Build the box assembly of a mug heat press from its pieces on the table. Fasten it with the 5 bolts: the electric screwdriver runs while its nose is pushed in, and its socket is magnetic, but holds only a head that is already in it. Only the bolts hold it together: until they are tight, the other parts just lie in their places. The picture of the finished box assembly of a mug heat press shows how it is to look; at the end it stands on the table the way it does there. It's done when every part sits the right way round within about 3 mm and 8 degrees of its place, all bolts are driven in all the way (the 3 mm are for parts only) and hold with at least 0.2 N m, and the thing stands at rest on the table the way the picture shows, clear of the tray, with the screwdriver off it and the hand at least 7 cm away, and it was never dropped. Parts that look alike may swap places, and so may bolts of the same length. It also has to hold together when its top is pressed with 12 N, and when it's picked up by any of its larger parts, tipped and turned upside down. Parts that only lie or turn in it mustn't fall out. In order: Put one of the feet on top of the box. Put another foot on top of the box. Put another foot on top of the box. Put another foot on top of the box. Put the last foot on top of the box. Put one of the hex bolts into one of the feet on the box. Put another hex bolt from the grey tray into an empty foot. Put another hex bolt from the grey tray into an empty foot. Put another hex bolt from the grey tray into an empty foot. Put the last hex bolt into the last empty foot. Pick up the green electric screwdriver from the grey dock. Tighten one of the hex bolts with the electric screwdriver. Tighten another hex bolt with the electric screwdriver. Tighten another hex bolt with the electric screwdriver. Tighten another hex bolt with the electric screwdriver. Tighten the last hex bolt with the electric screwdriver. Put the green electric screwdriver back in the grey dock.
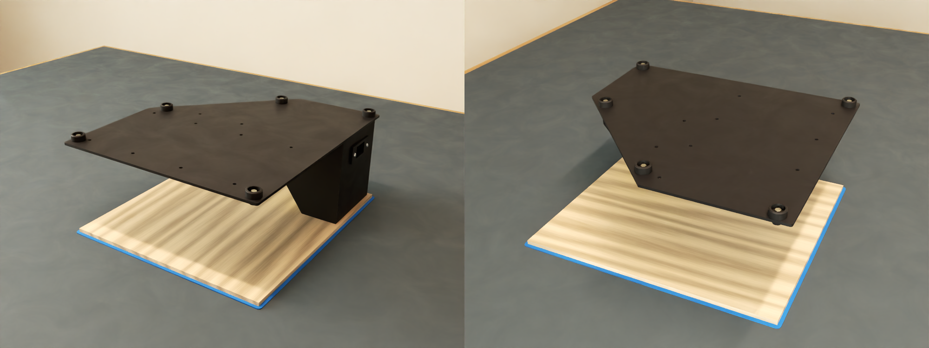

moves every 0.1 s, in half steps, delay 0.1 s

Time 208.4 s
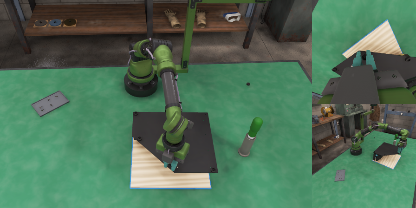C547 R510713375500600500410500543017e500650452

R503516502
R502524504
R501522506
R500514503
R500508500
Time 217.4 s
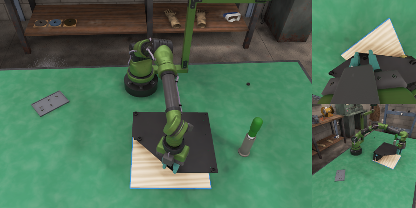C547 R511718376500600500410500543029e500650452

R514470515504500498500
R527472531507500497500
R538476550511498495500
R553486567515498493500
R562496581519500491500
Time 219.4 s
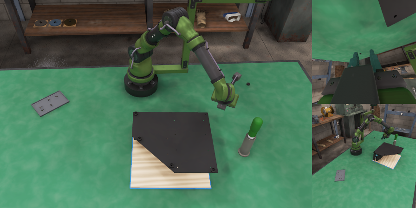C547 R573719457526579556410500543035e513635477

R563534584517500490500
R561532586517500490500
R560534588519500491500
R563534587519500491500e543528506
R567532585517500490500
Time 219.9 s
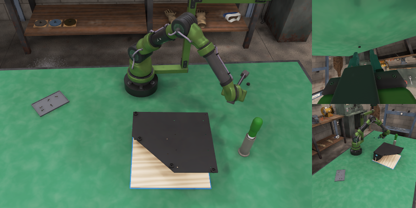C547 R590728481532565569409500543035e522640477

R570532585517502490500
R570532585519502491500
R570530585516500492500e541548495
R566528587516500492500
R557526575516502492500e533552489
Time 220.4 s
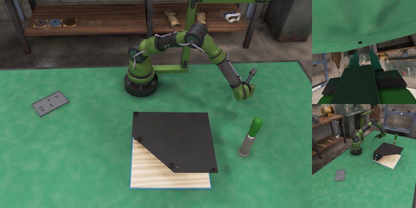C547 R608737505536551578409500542035e534652478

R549526562513502492500e526554484
R537520544510500493500
R523512529506500495500
R512506514
hold
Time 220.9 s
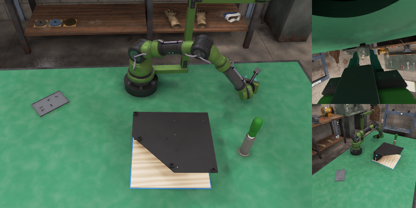C547 R618742518539541583409500543035e541664476

hold
hold
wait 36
R500504500
R500510500
R497516500
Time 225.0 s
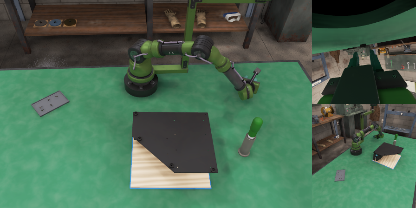C547 R619743518539541582410501543035e541664476

R497518500
R497514500
R500510500
hold
hold
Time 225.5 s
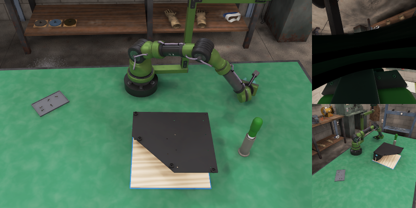C547 R618746518539541582410500543035e542667475

R500500500500500500465
hold
hold
hold
hold
hold
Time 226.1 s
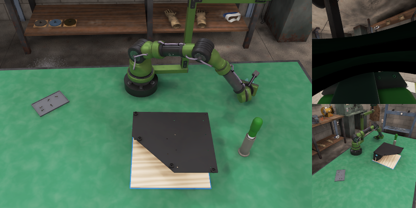C547 R618747518539541582410500543017e542667475

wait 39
R500496500
R498490499
R491486496496494502500
R479486488490484503500
R465486480484472506500e490484497
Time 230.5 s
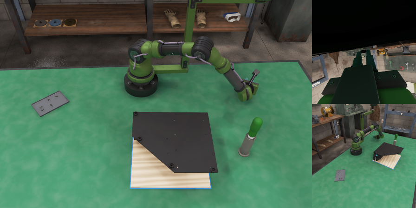C547 R617744518536543583408501540017e542665476

R449486468475462507500
R436492459467452506500
R426498452460442504500e491478506
R419504445457436501500
R415508439455436497500e484470506
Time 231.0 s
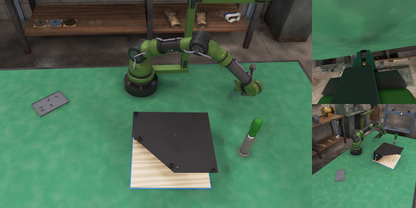C547 R601742507500567574400503498017e539659477

R415508439454436492500
R415506439456434486500
R415506439460434481500
R413504440463434476500
R413506440465434473500
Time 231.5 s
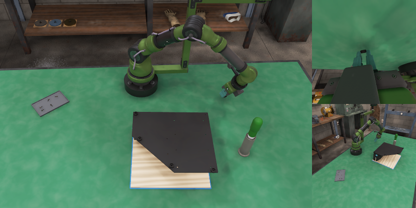C547 R578744491478592534419502441017e531646481

R417508441469436468500
R420508440474438467500
R420502440480440466500
R426500445484446467500
R437502450488454469500
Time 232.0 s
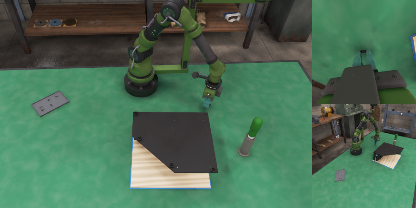C547 R556745474500600502466502406017e511629487

R450502457491462474500
R463502466495470479500
R473506476498476486500
R483510483500484490500
R491510489499490494500
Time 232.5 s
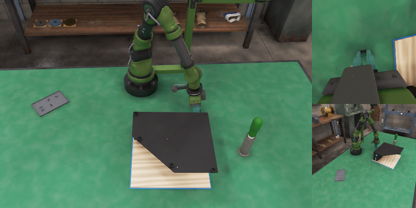C547 R545746465520598499496500400017e495625484

R496510495500496497500
R498510499
R500508497500500500500
R500504497
hold
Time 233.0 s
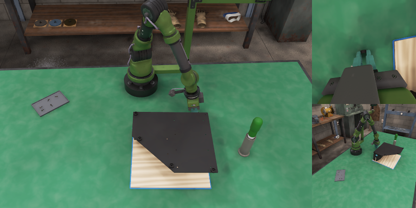C547 R544749463522598500499500400017e494626480

hold
hold
hold
hold
hold
hold
hold
hold
R500502500
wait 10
R500502500500500500514
hold
hold
hold
hold
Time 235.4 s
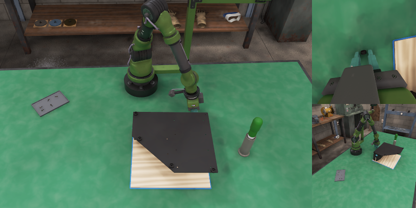C547 R544749463522598500499500400031e494627479

hold
hold
hold
hold
hold
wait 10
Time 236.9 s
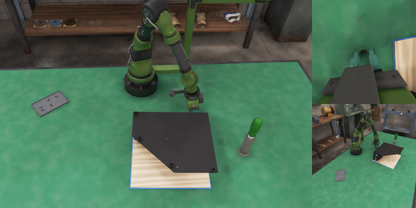C547 R544749463522598500499500400031e494627479

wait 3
R500498500499500504500
R500498500501500513500
R500498500501500526500
R497496500501500543500
R497494500501500557500
R498492499500500569500
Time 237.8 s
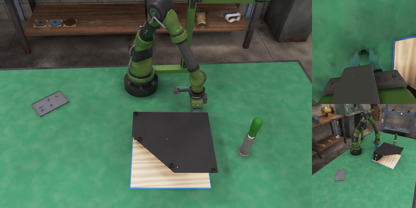C547 R544749463503600501499501400031e502628482

R500492500500500576500
R500492500500500576500
R502494501501500577500
R502494501501500577500
R502496501502500573500e592612502
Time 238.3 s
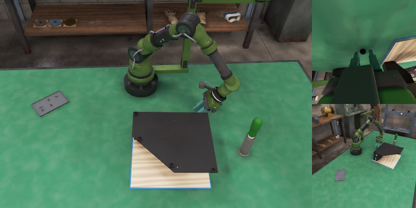C547 R544747463439579501499500400031e528645479

R504498501501500564500e572610500
R504500501501500550500e548592498
R503500502502500536500e530566497
R500500503500500520500
hold
